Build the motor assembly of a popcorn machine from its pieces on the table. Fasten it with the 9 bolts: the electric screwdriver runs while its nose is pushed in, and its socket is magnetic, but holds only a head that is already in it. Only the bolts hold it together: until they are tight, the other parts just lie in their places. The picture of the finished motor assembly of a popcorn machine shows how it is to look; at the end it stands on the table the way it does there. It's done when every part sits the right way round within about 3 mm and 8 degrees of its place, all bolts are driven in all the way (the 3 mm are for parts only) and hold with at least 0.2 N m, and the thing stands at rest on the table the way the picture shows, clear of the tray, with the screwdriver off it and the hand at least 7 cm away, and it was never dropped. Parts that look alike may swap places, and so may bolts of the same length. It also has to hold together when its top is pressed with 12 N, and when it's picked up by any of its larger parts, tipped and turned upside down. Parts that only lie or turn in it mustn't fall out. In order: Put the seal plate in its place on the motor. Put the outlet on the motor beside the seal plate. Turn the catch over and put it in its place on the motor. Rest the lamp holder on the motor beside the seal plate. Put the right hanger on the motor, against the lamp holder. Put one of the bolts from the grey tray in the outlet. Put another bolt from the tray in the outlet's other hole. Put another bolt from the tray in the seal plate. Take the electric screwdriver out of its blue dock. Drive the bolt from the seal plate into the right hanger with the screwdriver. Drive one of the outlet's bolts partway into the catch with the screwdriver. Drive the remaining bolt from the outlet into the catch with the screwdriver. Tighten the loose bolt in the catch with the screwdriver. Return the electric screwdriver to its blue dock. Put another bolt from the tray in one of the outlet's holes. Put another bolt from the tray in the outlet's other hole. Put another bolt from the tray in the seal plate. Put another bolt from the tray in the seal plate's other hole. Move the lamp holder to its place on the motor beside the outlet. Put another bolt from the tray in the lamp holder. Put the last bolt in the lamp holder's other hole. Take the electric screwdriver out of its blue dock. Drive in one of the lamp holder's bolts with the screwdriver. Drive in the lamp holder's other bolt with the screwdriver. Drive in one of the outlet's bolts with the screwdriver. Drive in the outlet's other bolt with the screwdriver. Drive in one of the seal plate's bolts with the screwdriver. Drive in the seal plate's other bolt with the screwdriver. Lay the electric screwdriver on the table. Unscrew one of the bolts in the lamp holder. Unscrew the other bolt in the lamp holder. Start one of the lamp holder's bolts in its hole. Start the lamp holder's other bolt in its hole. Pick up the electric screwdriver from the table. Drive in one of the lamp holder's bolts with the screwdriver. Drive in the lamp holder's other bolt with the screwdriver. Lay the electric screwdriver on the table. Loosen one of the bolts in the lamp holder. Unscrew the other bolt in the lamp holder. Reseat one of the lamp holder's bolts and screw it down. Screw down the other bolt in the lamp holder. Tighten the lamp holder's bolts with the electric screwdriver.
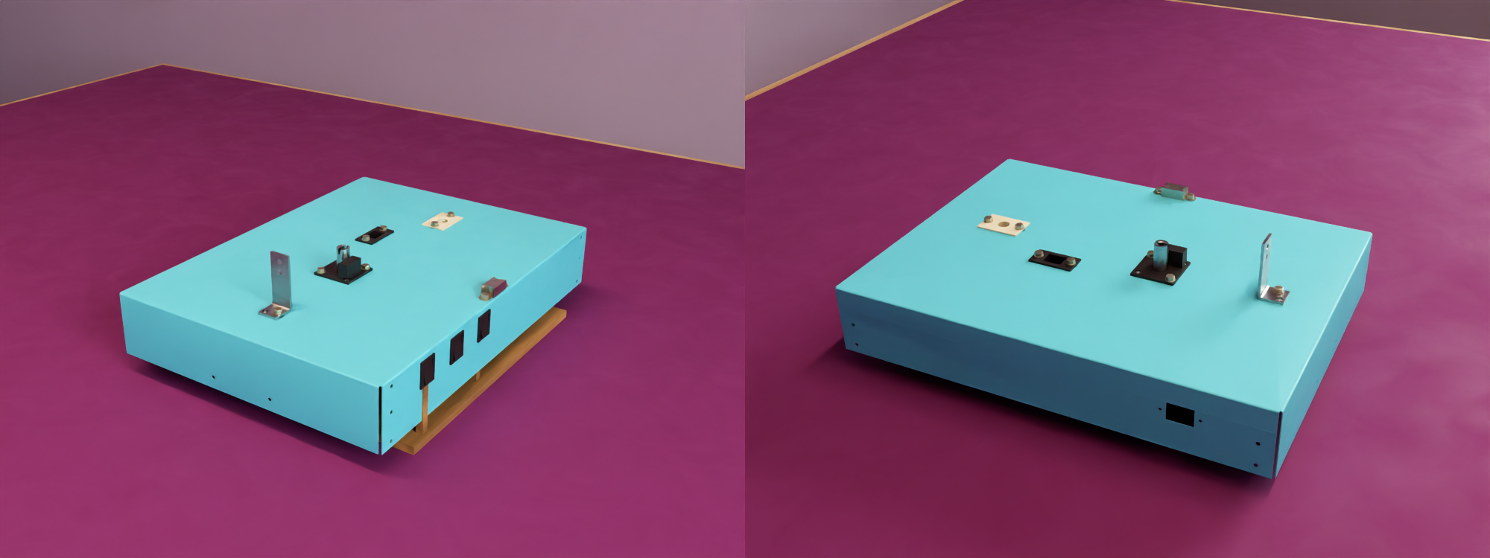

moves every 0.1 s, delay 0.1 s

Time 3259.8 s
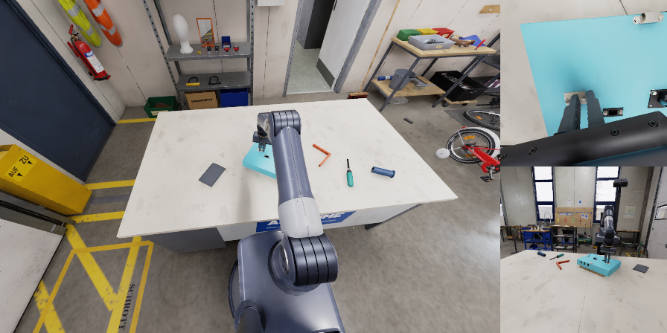C554 R513695424498600501597502478013e521588355 E494554

R501514499497500502500
R501514499499500499500
R501514499504500497500
hold
R501514499499500499500
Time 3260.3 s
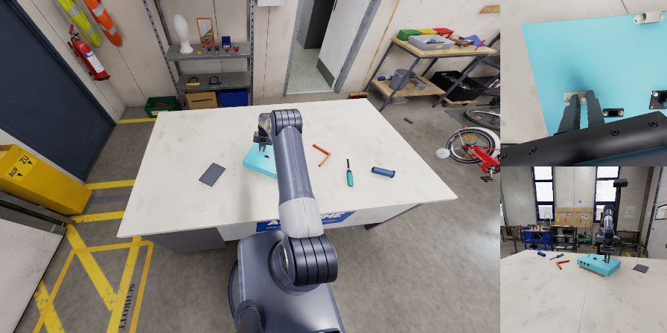C554 R513695424497600503597503478013e522588355 E494554

R501514499497500500500
hold
hold
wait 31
R501514499499500497500
R501514499498500495500
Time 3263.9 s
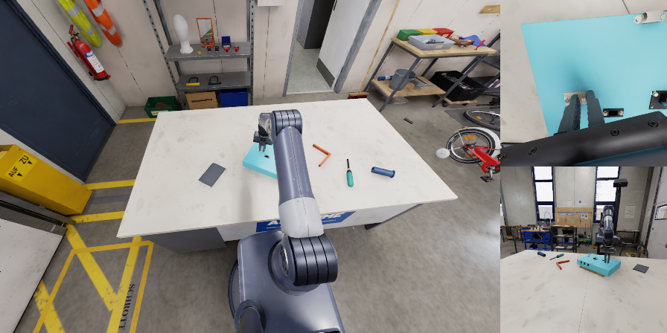C554 R513695424497600501597503478013e521589355 E494554

hold
hold
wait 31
R501513499
R502510499
R502507499
